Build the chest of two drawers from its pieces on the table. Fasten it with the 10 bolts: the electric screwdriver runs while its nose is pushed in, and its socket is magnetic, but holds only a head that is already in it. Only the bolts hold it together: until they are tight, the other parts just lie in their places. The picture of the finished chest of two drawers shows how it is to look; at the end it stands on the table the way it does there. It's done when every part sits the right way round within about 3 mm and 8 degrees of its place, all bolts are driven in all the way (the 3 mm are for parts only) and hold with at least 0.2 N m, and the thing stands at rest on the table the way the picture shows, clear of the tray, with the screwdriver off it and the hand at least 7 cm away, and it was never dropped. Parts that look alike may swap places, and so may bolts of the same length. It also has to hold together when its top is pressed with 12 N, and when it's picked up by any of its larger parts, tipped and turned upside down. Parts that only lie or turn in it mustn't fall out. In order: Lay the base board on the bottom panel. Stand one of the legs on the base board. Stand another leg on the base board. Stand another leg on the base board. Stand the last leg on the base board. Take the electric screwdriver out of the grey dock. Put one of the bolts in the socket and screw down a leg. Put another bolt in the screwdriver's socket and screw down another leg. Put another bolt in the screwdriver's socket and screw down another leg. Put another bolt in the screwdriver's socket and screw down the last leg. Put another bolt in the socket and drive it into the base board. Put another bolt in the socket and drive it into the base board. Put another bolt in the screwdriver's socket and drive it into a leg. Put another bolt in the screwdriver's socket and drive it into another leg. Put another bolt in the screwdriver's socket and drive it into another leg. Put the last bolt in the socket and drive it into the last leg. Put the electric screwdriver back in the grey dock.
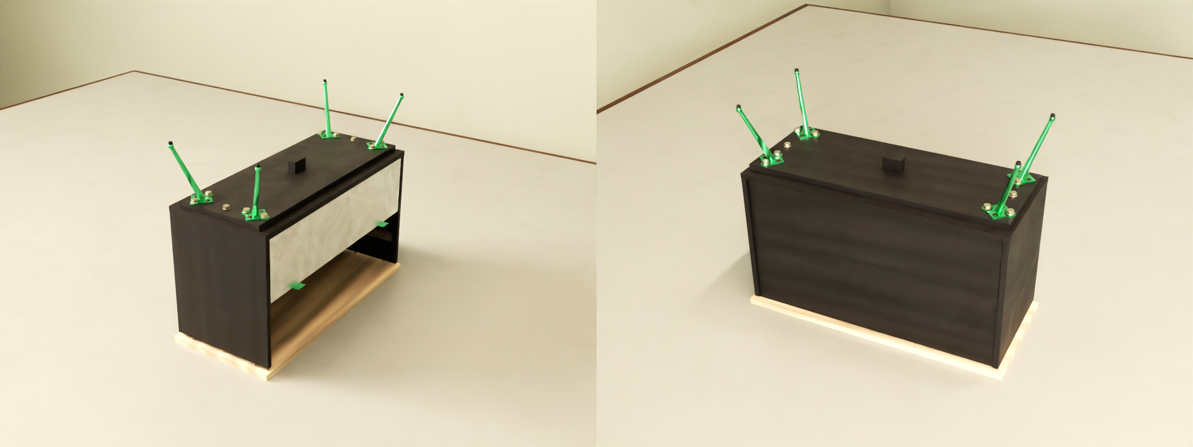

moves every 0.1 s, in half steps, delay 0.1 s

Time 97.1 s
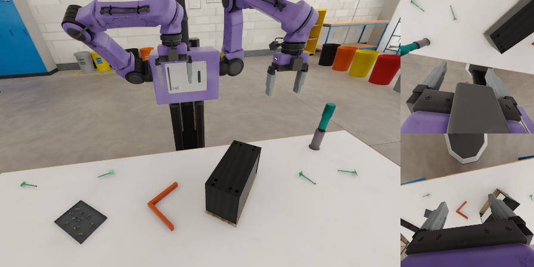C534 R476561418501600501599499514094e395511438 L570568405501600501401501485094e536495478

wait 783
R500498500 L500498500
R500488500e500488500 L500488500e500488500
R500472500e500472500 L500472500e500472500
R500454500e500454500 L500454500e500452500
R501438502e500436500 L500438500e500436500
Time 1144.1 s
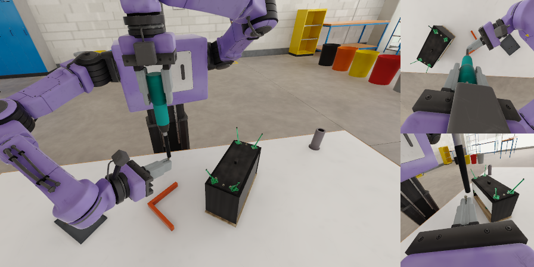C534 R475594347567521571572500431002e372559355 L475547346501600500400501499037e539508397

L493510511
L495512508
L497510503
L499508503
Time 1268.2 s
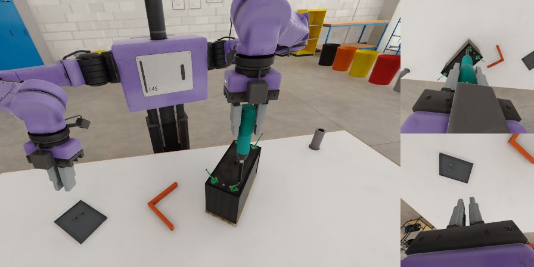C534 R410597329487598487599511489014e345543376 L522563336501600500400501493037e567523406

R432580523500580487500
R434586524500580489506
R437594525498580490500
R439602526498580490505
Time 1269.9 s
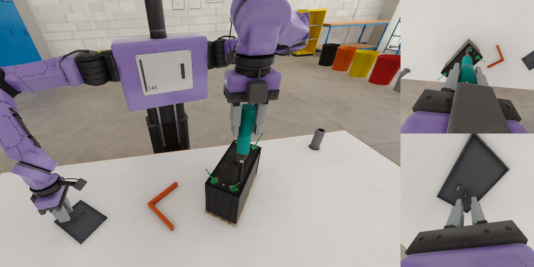C534 R385642338494600498530500405021e336547393 L522563336501600500400501493037e567523406

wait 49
R499504503500500500491
R501514502
R501524504
R501528502500500500497
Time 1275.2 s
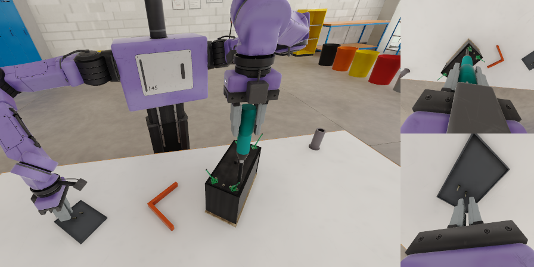C534 R385642338494600498530500405012e336547393 L522563336501600500400501493037e567523406

R501528502
R499524503
R498516501
hold
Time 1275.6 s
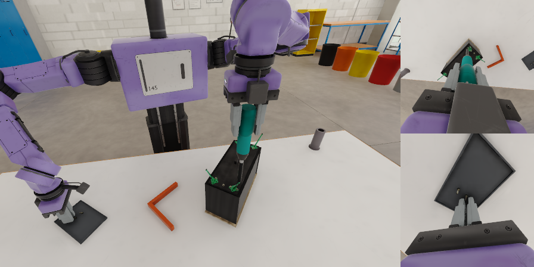C534 R385647338494600498530500405008e337548390 L522563336501600500400501493037e567523406

hold
R500502500
R500502500500500500492
hold
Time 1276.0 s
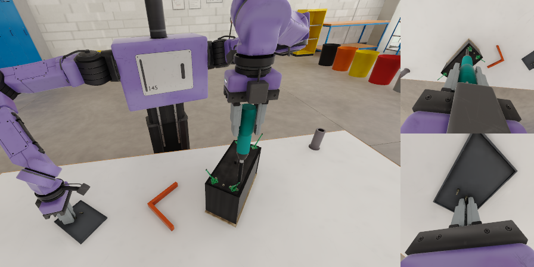C534 R385648338494600498530500405008e337548390 L522563337501600500400501493037e567523406

hold
hold
hold
hold
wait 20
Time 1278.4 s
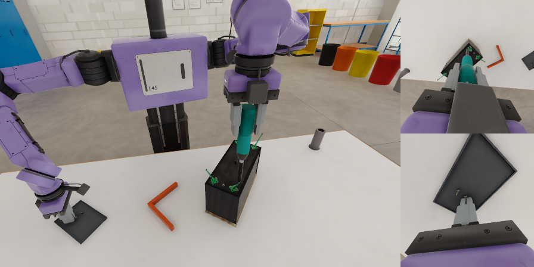C534 R385648338494600498530500405002e337548390 L522563336501600500400501493037e567523406

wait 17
R498496501 L500492500
R498476501 L498474501
R507452502501498497500 L494452502
R538436505508496487500 L481438507500502500500
R575432509518490472500 L460434512e473462495
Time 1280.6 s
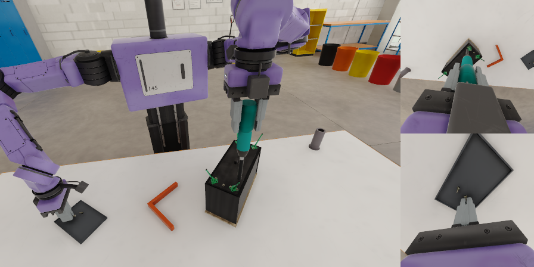C534 R386642338496600498531500405002e336547392 L522557337501600500400501493037e566520406

R610432511526486459500 L427444516500506500500
R632434512533482450500 L396456518500508500500
R643432514535482445500 L376464521500510500500e440468475
R647430517535482443500 L366468525500512500500
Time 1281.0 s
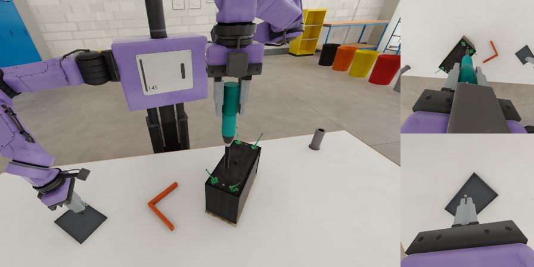C534 R401633340514598511538505408002e337547390 L511550339501600500400501496037e561515404

R649428519535482443500 L363468528500512500500
R651426518535482443500 L366470529498512501500e421470475
R650426516537480442500 L370472528498510501500
R648424515537480442500 L381478524498510501500
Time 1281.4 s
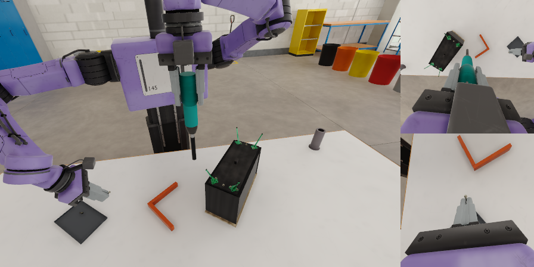C534 R424622343540586531549509413002e342547380 L490546343501600500400501502037e550510400

R646426511537482442500e562516425 L409496518
R645426512535482443500 L441512513500506500500
R642426511535482443500 L470516506
R640422511535482443500e581532435
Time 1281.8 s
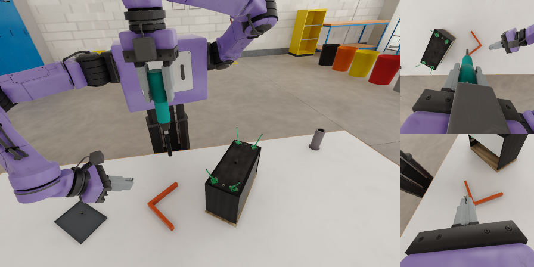C534 R449609345560560553562508422002e354549365 L475546346502600499400502507037e539508398

R634424511533484445500 Le504504492
R624430513533486450500
R604444511529488456500
R584456508521490465500
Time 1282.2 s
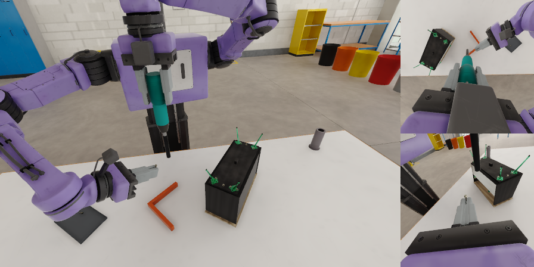C534 R467599346567535566570503428002e364553358 L475547346501600500400501507037e539508397

R553472504513494478500
R529486502
hold
R503498503501500497500
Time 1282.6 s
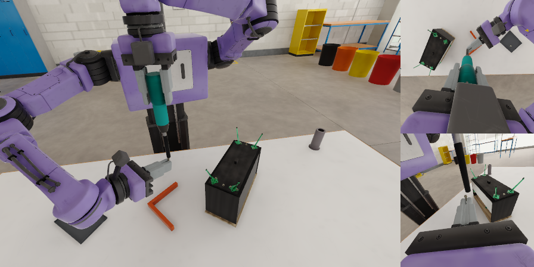C534 R475594347568521571572500431002e372557354 L475546346501600500400501507037e539509397

hold
hold
R500500500
hold
hold
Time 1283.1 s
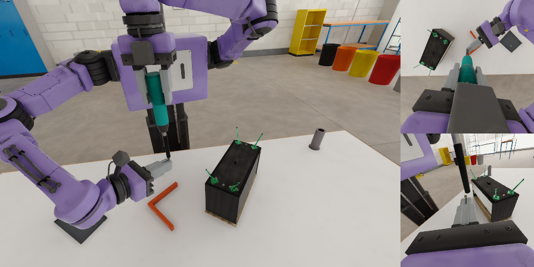C534 R475594347568520571572500431002e373558354 L475546346501600500400501507037e539509397

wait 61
L499500504
L497504510
L497510514
L496512512
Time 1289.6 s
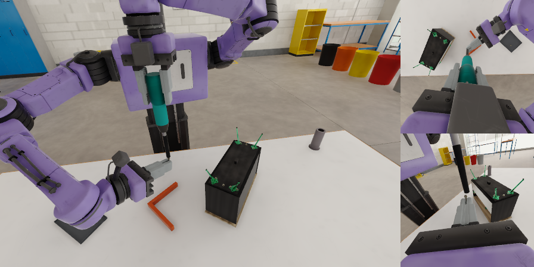C534 R475594347568520571572500431002e373558354 L475547347501600500400501507037e540509397

L498512507
L499510504
L501506502
R501498502
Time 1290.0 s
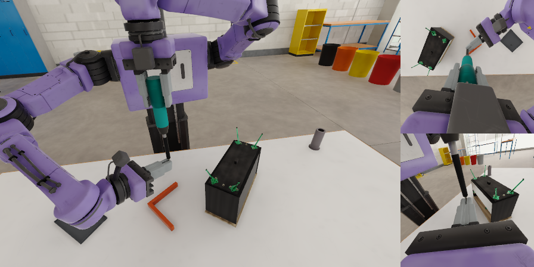C534 R475594347568520571572500431002e373558354 L474549348501600500400501507037e540509397

R501498502 L502500499
R500498500 L502500499500496500500
R499498498 L502500499500490500500
L500500500500484500500
R500498500 L500498500500486500500
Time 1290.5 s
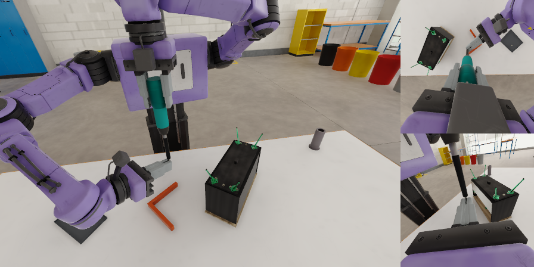C534 R475594347568521571572500431002e373558354 L474549347501600500400501505037e540509397

L501498502500496500500
L501498502500510500500
L501498502500520500500
L500500500500524500500e504516492
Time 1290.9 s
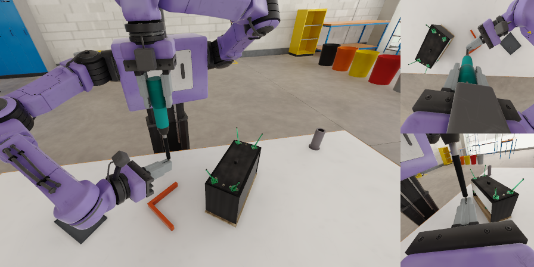C534 R475594346568521571572499431002e373557354 L474549347501600500400501501037e540508397

R499500503 L500500500500524500500
hold
R499500503 L500496500500502500500
L500496500500492500500
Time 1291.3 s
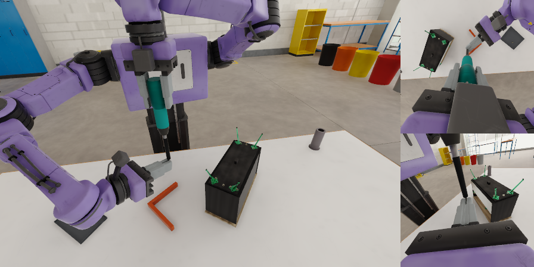C534 R475594347568520571572500431002e373557354 L475550347501600500401501514037e541511396

hold
L501496502497494499500
hold
hold
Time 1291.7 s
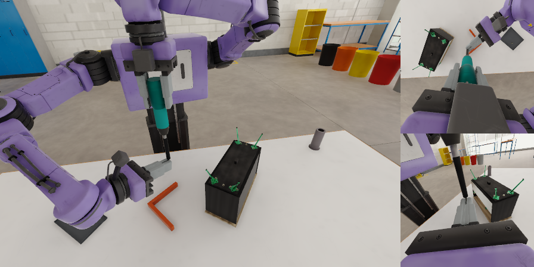C534 R475594347568520571572500431002e372557354 L475550347501600500401501510037e541510396

hold
hold
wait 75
R500502500500500500514
R500502500500500500510
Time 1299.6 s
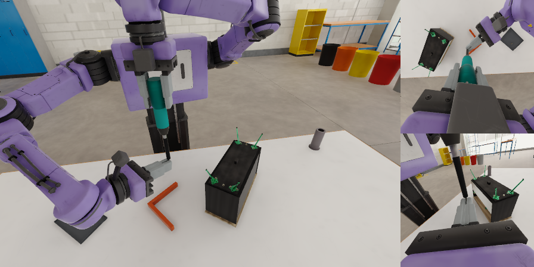C534 R475594347568520571572500431002e373557354 L475550347501600500400501510037e541510396

hold
hold
R496496495 L500498500
R480492480
R482484473497498503500 L506498506
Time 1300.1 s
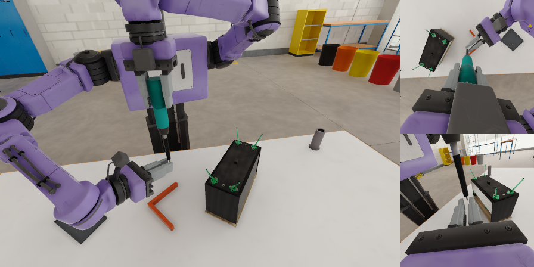C534 R475594346568520571572500431012e373558354 L475549347501600499400501510037e541510397

R510472481492490507500 L522498520
R556466501488484513500 L545500537e554500521
R595464523483478517500 L569500556
R620472538478476521500e607470461 L592500571
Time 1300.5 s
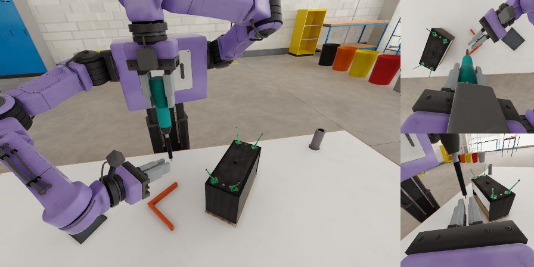C534 R475591343565524572575500433012e375555352 L477550349501600499400502510037e544510398

R628482548476476521500 L604502582
R628494554473476520500 L607502589e610510575
R627508558473478518500 L607502591
R626520565472478516500 L607502591
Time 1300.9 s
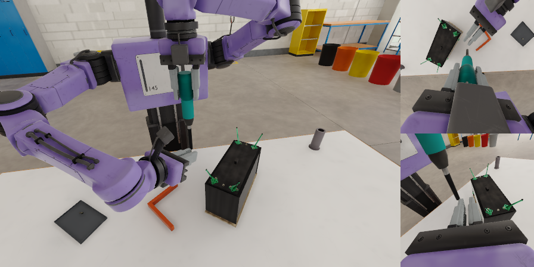C534 R497588351549541577584501446012e399549346 L494550362501600498400501510037e565511410

R624532568471480515500e635484504 L609502590e595520598
R620540574471482513497 L609504590
R613548576470482511500 L608504589502500499500
R604554577472484510493 L604504588e573536614
